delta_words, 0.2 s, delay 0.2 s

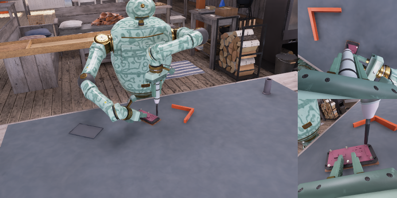R -67 710 1168, 57 49 67, 77 -1 -64, 23. L 11 583 1164, -1 100 0, -65 -1 -76, 31. Base. Camera 1503, -2 47 88, 100 5 0

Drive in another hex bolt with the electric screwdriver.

R left 1 down 8 tipleft 1 L right 2 down 1 away 3 tipnear 1 tipleft 1 close 10
